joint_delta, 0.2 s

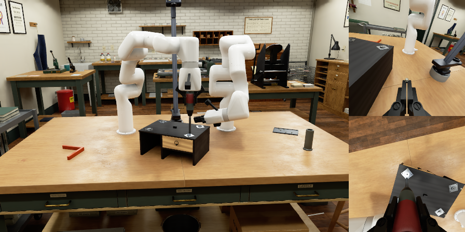R joints 40 24 -1 72 0 84 51, 523 41 309, 1 -1 -100, -21 -98 0, 36. L joints 12 5 -12 152 63 86 -149, 276 115 139, -39 -89 -25, -92 36 17, 2. Camera 1756 -84 585, -96 4 -27, 5 100 -1

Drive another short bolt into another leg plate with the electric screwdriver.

R500499499500497500500464 L500500500500500500500498
